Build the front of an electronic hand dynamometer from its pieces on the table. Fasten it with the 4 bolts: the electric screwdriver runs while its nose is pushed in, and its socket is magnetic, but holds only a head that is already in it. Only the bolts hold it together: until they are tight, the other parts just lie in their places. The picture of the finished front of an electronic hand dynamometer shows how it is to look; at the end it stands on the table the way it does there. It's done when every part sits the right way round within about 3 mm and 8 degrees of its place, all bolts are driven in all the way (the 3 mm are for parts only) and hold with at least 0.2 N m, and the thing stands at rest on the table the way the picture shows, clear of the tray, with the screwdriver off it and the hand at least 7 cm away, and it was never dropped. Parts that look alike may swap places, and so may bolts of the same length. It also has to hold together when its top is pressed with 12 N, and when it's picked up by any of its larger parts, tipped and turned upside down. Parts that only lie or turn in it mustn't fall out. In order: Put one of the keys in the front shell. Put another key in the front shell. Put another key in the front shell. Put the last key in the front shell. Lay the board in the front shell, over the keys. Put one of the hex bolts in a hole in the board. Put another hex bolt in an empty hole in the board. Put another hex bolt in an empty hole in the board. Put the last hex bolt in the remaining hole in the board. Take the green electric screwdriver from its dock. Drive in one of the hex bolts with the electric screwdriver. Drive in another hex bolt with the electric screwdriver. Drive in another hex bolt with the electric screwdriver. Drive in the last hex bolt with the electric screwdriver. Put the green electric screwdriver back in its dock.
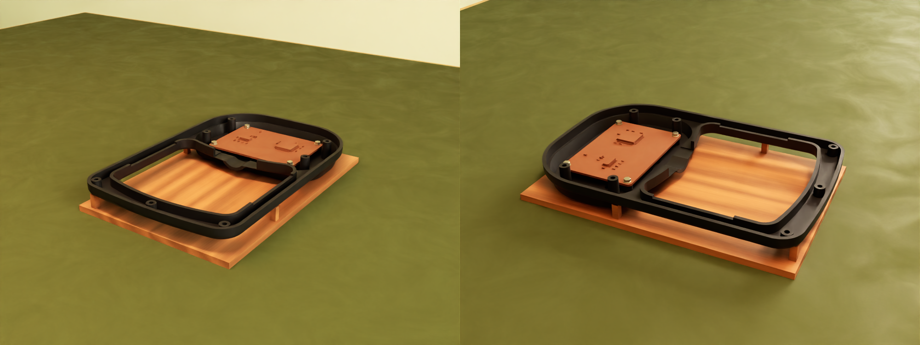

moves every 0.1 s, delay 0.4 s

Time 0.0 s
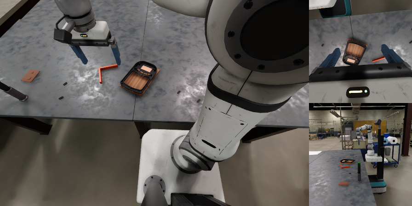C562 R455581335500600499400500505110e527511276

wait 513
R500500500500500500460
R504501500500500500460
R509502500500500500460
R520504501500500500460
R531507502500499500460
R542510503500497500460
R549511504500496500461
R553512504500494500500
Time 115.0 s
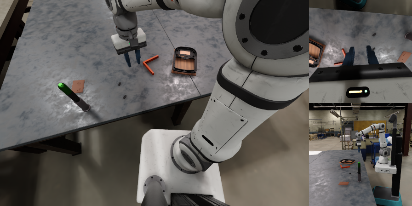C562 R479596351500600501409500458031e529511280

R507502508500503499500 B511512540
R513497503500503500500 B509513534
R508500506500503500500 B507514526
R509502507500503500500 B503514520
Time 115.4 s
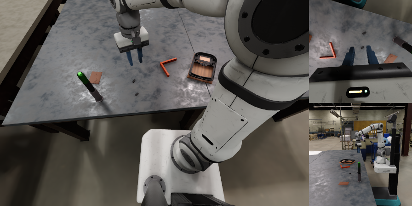C562 R482597352500600500408500461031e533511278

R511499503501503500500 B501514516
R508500504500503500500
R506500505
R506499503500502500500
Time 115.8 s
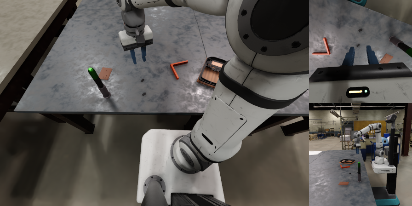C562 R486597354500600500406500465031e533511278

R504500502
R502500501
R502500500
R501500500
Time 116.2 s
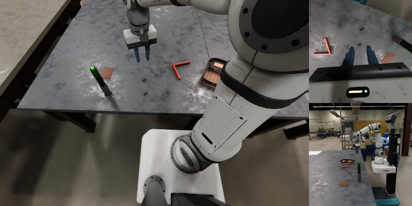C562 R489597356500600500405500468031e533511278

R501500500500501500500
hold
hold
B500500500
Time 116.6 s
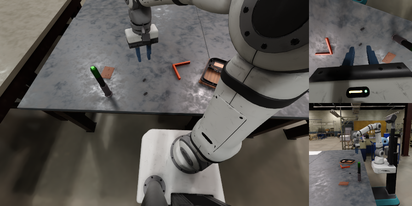C562 R490597357500600500405500469031e533511278

hold
hold
hold
hold
hold
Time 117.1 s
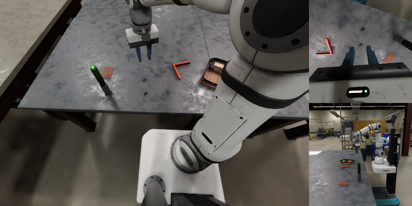C562 R491597357500600500405500470031e533511278

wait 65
R500500500500500500510
R500503500
R499507499
R498516498500499500500
R497525498500498500500
R496535497500495500500
R495542497500492500500
R495548497500490500500
R496550498500489500500
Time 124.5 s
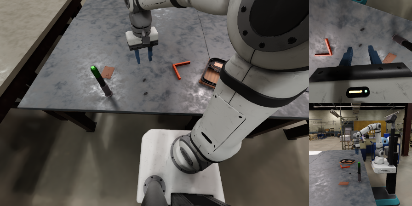C562 R490602357500600500405500469041e532511280

R498551498500489500500
R499550498500489500500
R499549499500489501500
R499548501501489501500
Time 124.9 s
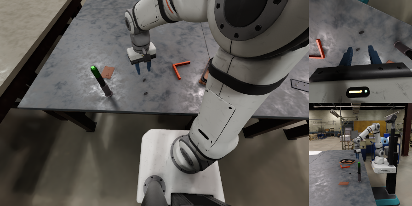C562 R488620355500600500409500458041e527513288

R500545501501491500500
R500540500500494500500
R500533499500496500500
R501526499
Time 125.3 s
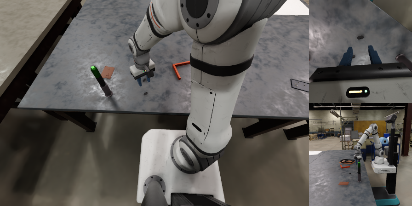C562 R488641355500600499417500444041e520518299

R501518499
R501512500
R500506501
R500502500
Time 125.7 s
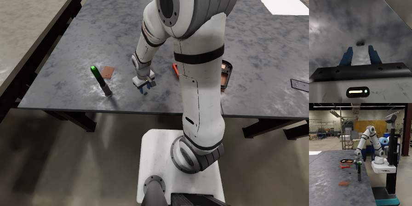C562 R488658355500600500422500437041e515523309

hold
hold
hold
hold
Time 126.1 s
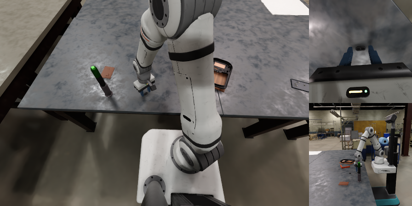C562 R488662355500600500422500437041e513525311

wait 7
R501501499
R501503498
R501503498
R501503499
R500502500
hold
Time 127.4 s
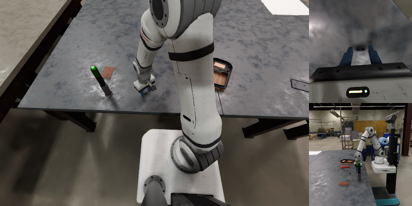C562 R488663354500600500422500437041e513525312

R500500500
R501500500500500500496
hold
hold
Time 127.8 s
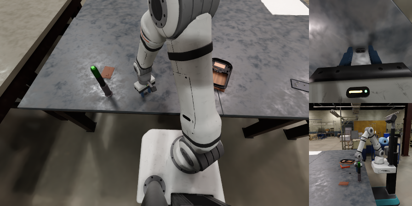C562 R488664354500600500422500437041e513525312

R500500500500500500496
R500500500500500500496
R500500500500500500496
R500500500500500500496
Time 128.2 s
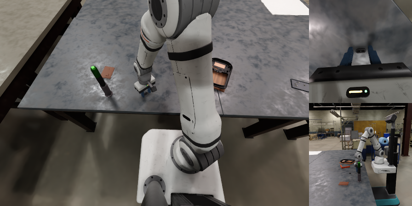C562 R488664354500600500422500437037e513525312

R500500500500500500496
R500500500500500500496
hold
hold
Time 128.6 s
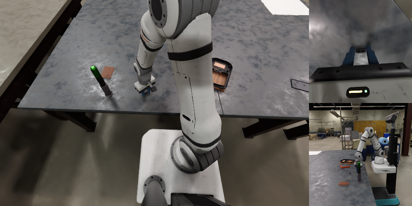C562 R488664354500600500422500437029e513526312

R500499500500500500496
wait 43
R500499500
R500494500
R501487501
R506477503500499500500
R515471507500497500500
R529471514500493500500
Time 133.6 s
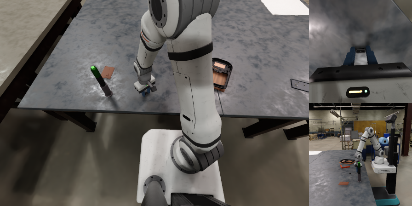C562 R488663354500600500422500437028e513525311

R541476520500490500500
R548484524500486499500
R550490524500482499500
R550494525500479499500
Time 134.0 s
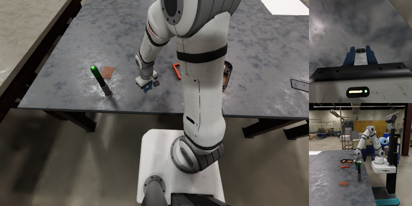C562 R495652357500600500426500433028e521520306

R551497526500477499500
R551499525501477499500
R551499525501477499500
R551499525500477499500
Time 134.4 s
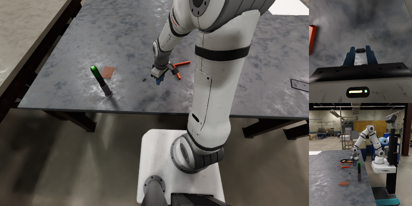C562 R515647367499600500444499417028e530519307

R551500525500477498500
R551500526501477499500
R551499525500477499500
R551499525500477499500
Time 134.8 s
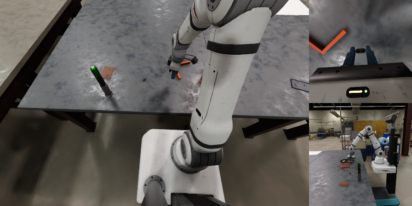C562 R536646378499600500474500403028e539521312

R551500524500477499500
R551500525501477499500
R551500526501478499500
R550500525500479499500
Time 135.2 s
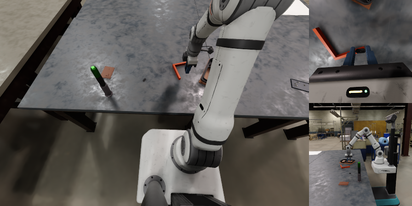C562 R558646388500600500508500400028e548525319

R550502524500480499500
R550505524500482499500
R549509524500486499500
R544514522500491500500
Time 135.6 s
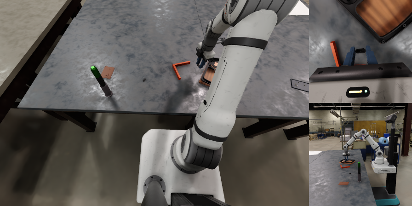C562 R579646398500600500539500408028e558532326

R536519518501495500500
R522523511
R510523505
R503518502500500499500
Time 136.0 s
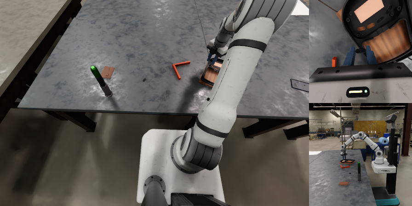C562 R601650409500600500558500418028e569543334

R501511500
R499505499
hold
hold
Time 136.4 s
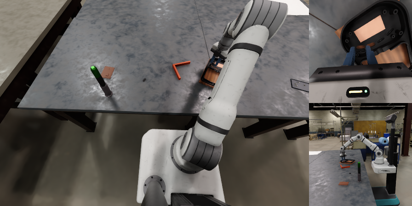C562 R606658411501600500559500419028e573550339

hold
hold
hold
hold
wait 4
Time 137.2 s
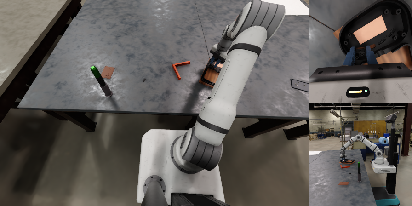C562 R606660411501600500559500419028e573550339

R500500500
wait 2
R500501500
R500503500
hold
R500502500
hold
R500501500
hold
R500502500
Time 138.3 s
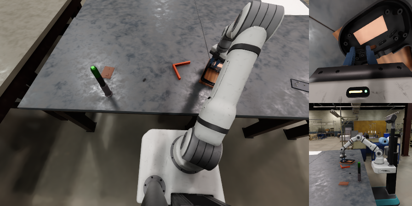C562 R606661411501600500559500419028e573551340

hold
hold
hold
hold
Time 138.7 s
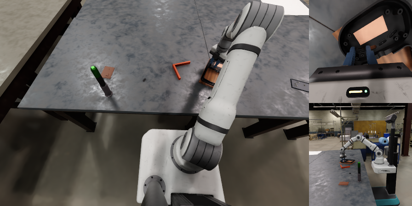C562 R606661411501600500559500419028e573551340

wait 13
R500500500500500500514
R500500500500500500504
hold
hold
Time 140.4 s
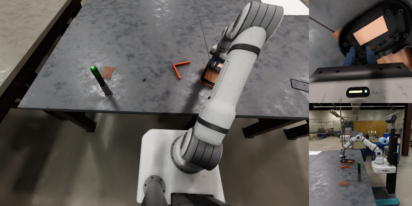C562 R606661411501600500559500419028e573551340

R500500501500500500496
hold
hold
R500500500500500500496
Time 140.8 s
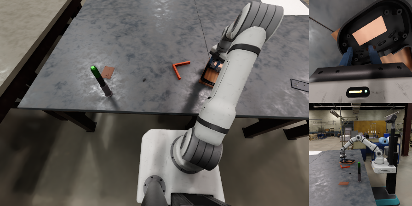C562 R606661411501600500559500419041e573551340

hold
hold
hold
hold
hold
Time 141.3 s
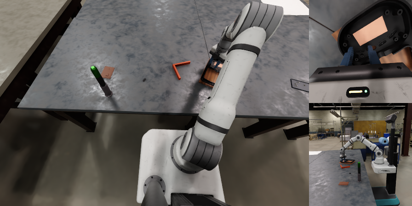C562 R606661411501600500559500419037e573552340

hold
hold
R500500500500500500503
hold
hold
R500500500500500500497
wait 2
